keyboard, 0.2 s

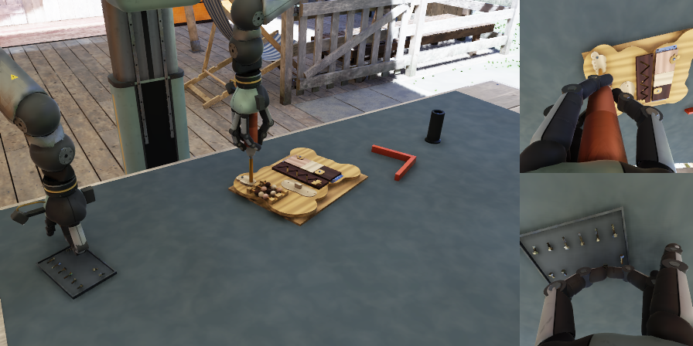R -388 622 770, -3 100 3, -64 -4 77, 0, tips 0 -8 128, 23 88 141, 0 6 129, -23 78 145. L -17 502 1036, 6 100 3, 85 -6 52, 27, tips 0 15 144, 23 0 146, 0 -29 147, -23 -1 146. Base. Camera 644, 0 50 87, 100 0 0

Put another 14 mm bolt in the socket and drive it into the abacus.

L> x15
